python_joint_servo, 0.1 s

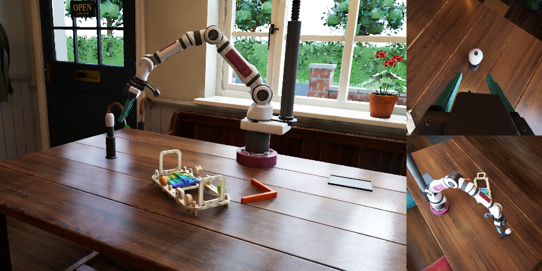R joints 61 37 84 -11 41 -10, 274 -491 176, 20 -37 -91, -87 -49 0, 60. Camera 1375 488 471, -85 -46 -24, -49 87 3
arm.servo_j([1.059, 0.640, 1.462, -0.197, 0.707, -0.172])
arm.gripper.move(0.060)

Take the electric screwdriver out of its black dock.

arm.servo_j([1.059, 0.644, 1.465, -0.192, 0.700, -0.171])
